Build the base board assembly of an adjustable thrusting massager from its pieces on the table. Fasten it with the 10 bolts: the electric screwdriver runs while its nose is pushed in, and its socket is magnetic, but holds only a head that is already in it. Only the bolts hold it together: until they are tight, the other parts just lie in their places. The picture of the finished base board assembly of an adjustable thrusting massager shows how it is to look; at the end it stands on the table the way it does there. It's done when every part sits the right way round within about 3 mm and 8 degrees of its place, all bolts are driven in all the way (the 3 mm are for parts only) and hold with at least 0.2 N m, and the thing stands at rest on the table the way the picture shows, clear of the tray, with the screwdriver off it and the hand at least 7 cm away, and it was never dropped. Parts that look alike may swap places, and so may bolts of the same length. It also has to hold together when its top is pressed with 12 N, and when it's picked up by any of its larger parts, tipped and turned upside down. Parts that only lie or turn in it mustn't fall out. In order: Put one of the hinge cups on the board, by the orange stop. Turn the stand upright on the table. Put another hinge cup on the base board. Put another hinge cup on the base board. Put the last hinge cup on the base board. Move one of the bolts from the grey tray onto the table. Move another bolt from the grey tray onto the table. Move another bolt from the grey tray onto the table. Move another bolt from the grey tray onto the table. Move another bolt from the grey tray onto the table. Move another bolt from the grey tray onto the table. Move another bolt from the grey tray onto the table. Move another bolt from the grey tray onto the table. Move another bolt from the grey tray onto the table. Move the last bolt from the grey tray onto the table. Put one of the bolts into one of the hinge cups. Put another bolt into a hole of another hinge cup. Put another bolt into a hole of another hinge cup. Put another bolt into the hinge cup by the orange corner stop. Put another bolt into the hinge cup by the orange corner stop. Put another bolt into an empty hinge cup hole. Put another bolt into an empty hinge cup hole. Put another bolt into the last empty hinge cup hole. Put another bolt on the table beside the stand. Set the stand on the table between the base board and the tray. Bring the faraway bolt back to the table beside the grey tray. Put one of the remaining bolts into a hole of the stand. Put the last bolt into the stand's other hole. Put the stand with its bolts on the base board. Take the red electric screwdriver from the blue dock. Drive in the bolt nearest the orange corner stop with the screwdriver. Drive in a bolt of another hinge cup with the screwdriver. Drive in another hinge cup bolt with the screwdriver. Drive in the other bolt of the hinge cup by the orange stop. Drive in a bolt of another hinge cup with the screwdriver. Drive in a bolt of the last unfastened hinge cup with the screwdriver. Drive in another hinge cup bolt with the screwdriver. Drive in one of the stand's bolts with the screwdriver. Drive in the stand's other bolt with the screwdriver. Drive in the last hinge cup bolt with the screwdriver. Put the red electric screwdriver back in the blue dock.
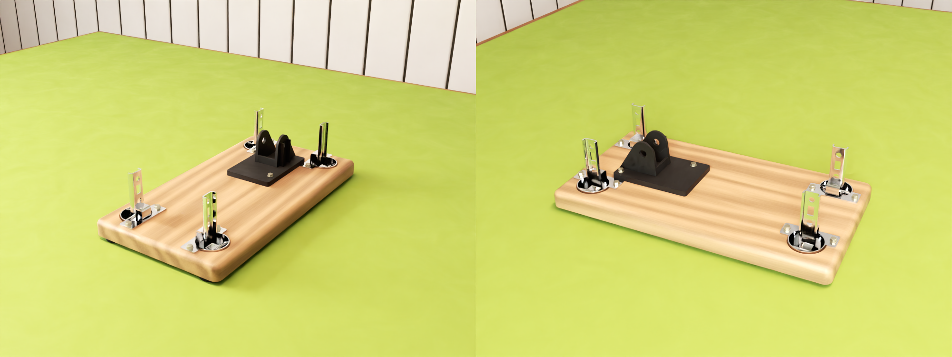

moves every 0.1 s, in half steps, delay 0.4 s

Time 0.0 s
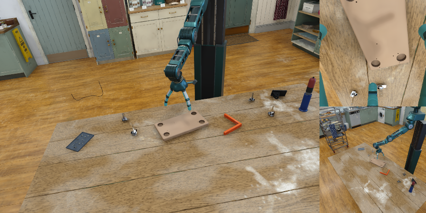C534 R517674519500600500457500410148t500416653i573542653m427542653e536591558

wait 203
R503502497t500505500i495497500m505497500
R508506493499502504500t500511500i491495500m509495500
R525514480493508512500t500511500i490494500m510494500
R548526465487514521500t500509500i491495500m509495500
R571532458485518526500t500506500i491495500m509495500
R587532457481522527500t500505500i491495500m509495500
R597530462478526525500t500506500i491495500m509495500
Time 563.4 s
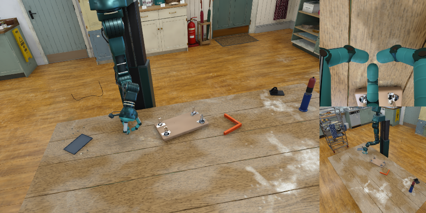C534 R441692483487599495528508596015t500484636i513508637m487508636e433652563

R397522479489540503500
R397524483490540503500
R395526484490540503500
R397526485490540503500
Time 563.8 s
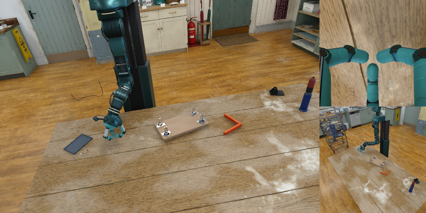C534 R418696477484599495556514582015t500484636i513508637m487508636e436652560

R402524486490538503500
R409522484490534503500
R429518486493526504500
R453516491495518504500
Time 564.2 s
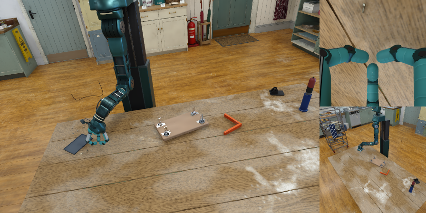C534 R395701473481598493578519560015t500484636i513508637m487508636e436653552

R477514494
R493508498
R500504500500500500500
hold
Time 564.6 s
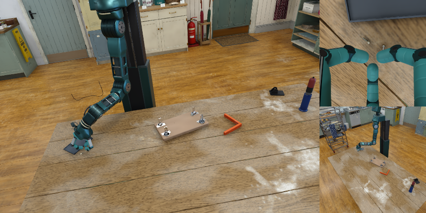C534 R376706471478597492590523538015t500484636i513508637m487508636e431652542

hold
hold
hold
hold
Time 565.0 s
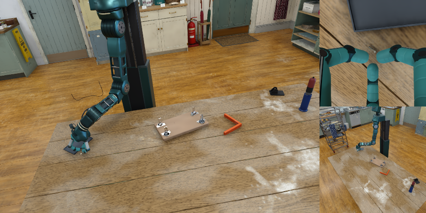C534 R373708470478597492591524534015t500484636i513508637m487508636e430651541

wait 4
R498506499
R496514499
R494520500500498500500
R494520500
R496518501
R498514501
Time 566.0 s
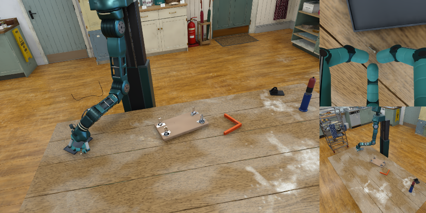C534 R373709470478597492591524534015t500484636i513508637m487508636e430651540

R500510500
R500506500
hold
Rt500501500i499500500m501500500
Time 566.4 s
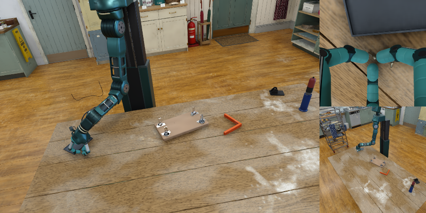C534 R372713470478597491591524535015t500484636i513508637m487508636e430651540

Rt500505500i496498500m504498500
hold
Rt500505500i496498500m504498500
Rt500504500i496498500m504498500
Rt500504500i496498500m504498500
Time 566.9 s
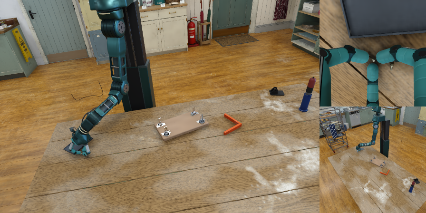C534 R372714470478597491591524535015t500484636i513508636m487508636e430651540

Rt500504500i498499500m500500501
Rt500504501i500500499
Rt500500499i497498498m503498498
Rt500501498i495497496m506497496
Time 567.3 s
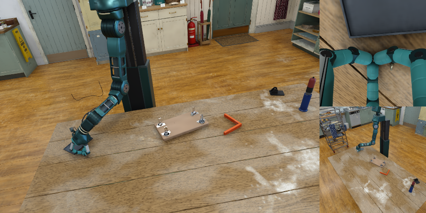C534 R372714470478597491591524535004t500490636i509505636m491505636e430651540

Rt500501498i494496496m506496495
hold
hold
hold
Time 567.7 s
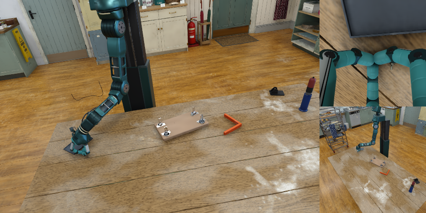C534 R372714470478597491591524535002t500493636i509505637m491505637e430651540

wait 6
R498500499i495497497m505497497
R498496499i496498497m504498497
R496490499t500500501
R496486501499500498500
R487484506502500493500i497498498m503498498
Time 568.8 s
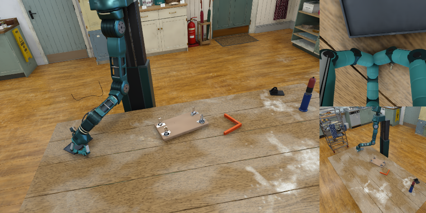C534 R372714470478597491591524535001t500493635i508505637m492505636e430651540

R469486509504502486500t500501499i498499498
R452486513504506480500i498499499m502499499
R437488519508508472500
R427488522512508469500i499499499
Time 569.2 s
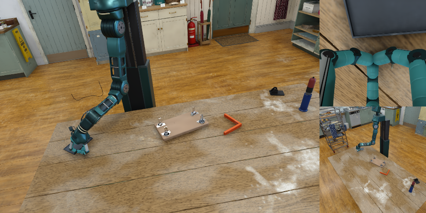C534 R371712470479597492591523535001t500492636i508505636m492505636e429651540

R423486521511506467500i499499499m501499499
R423486521509506468500i499499499m501499499
R425488521510508472500i499499499m501499499
R439492519510506476500i499499499m501499499
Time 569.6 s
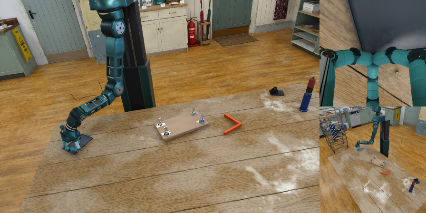C534 R360709474496600497595505531001t500492636i508504636m492504636e422649534

R460496512507504483500i499499499m501499499
R479500506504502493500i499499499m501498499
R494502502i499498500
R502504499500500500500i499498500m501498500
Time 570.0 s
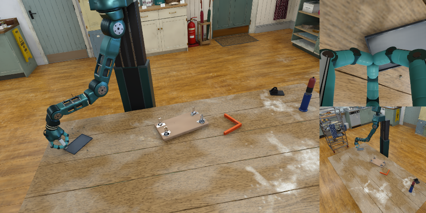C534 R345707479519598504595481526001t500492636i508505636m492504636e403640524

Ri499498500m501498500
Ri499498499m501498499
Rt500502499i499498499m501498499
Ri499498499m501498499
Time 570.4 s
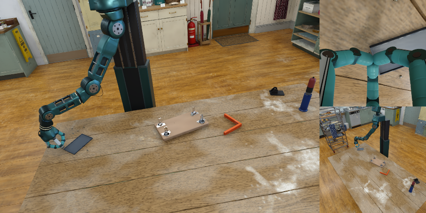C534 R341707480525597507594474524001t500492636i508505637m492504636e394634521

Ri499498499m501498499
Ri499498499m502498499
Ri499498499m502498499
Ri499498499
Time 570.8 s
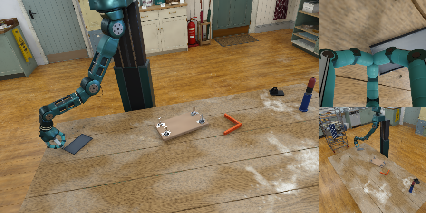C534 R341707480525597507594474524000t500492636i508504637m492504637e394634520

Ri499498498m502498498
Ri499498498m501498498
Ri499498498m501498498
Ri498498499m501498499
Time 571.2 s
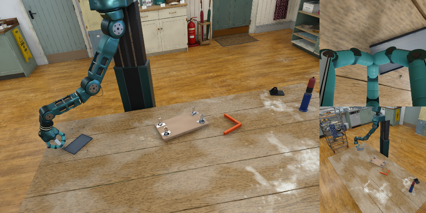C534 R341707480525597506594474524000t500492636i508505637m492504637e394634520

Ri498498499m501498499
Ri498498499m502498499
Ri498498499m502498499
Ri499498499
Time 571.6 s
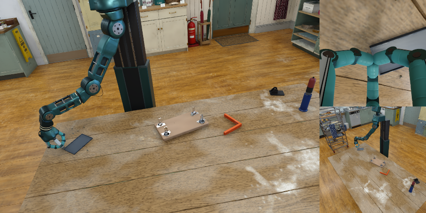C534 R341707480525597506594474524001t500493636i508505637m492504637e394634520

Ri499498498m502498498
Ri499498498m502498498
Ri499498498m501498498
Ri498498499m501498499
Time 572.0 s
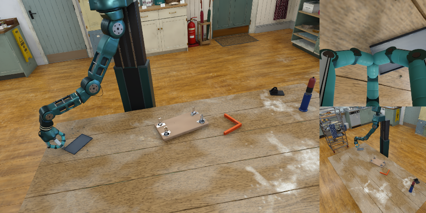C534 R341707480525597506594474524000t500493636i508505637m492504637e394634520

Ri498498499m501498499
Ri498498499m501498499
Rm502498499
hold
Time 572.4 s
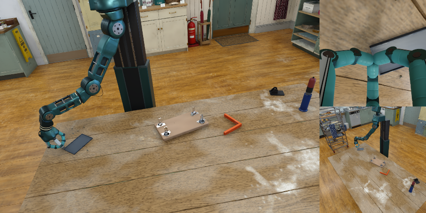C534 R341707480525597506594474524001t500493636i508505637m492504637e394634520

Ri498498498m502498498
Ri498498498m501498498
Ri498498498m501498498
Ri499498499m501498499
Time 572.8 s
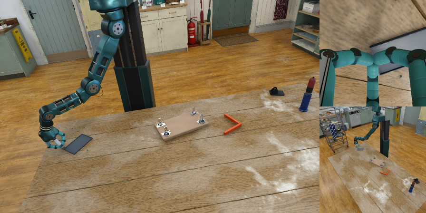C534 R341707480525597506594474524000t500493636i508505637m492504637e394634520

Ri499498499m502498499
Ri499498499m502498499
Ri499498499
Ri499498498m502498498
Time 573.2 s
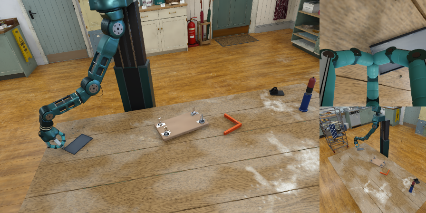C534 R341707480525597506594474524000t500493636i508505637m492505637e394634520

Ri498498498m502498498
Ri496498497m504498497
R505504503i495497496m505497496
R511510507t500502498
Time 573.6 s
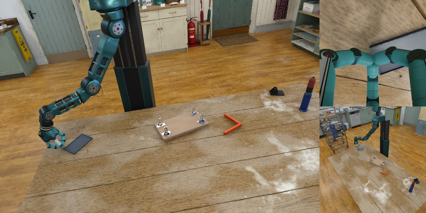C534 R341707480525597506594474524000t500493636i508505637m492504637e394634520

R515512508
R514512504
R512512505
R510512505
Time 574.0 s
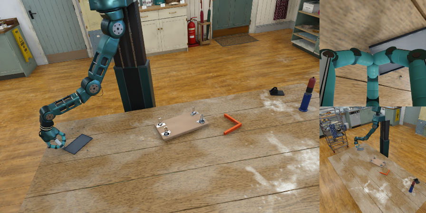C534 R342708480525597507594474524000t500492636i508505637m492504637e395634521

R507510502
R502506501
R501504502
R500504500
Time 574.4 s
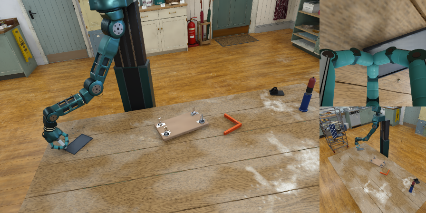C534 R345711482525597507594474524000t500492636i508505637m493504637e397636522

R498502499
R496500499
R496500499
R496498499
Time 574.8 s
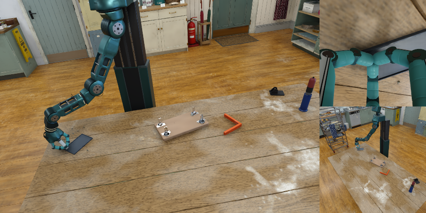C534 R345712482525597506594474524000t500493635i508505637m492504637e398637523

R496496499
R493496498
R493496498499500502500
R496496499499500504500
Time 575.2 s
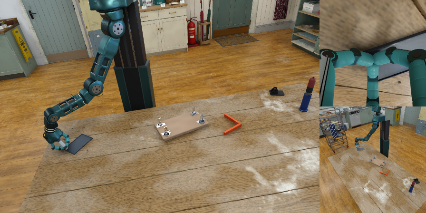C534 R345712482525597507593474524000t500493635i508505637m492504637e397636522

R496498499498500509500
R496498499496500516500
R496500499494500521500
R498500501494500521500t500503498
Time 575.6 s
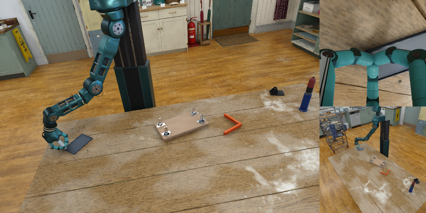C534 R343711482524597506594476524001t500492636i508505637m492504637e397636522

R500500500494500523500
R500502500494500523500
R500502500493500525500
R500502500492502530500
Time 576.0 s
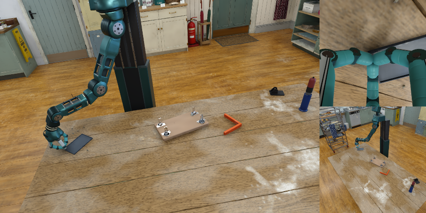C534 R342711481512599503596488525000t500492636i508504636m493504636e402640525

R502502501493500531500
R501504502493500531500
R502506499493500531500
R502504499492500530500
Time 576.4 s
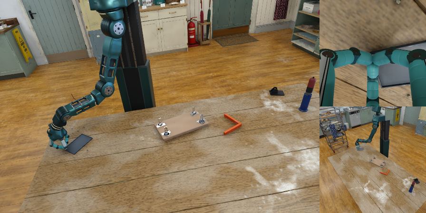C534 R342711481493600498597507525001t500491637i508504636m493504636e410645530

R502504499495500518500
R500504500499500504500
R498504499503500489500
R496504501505500475500
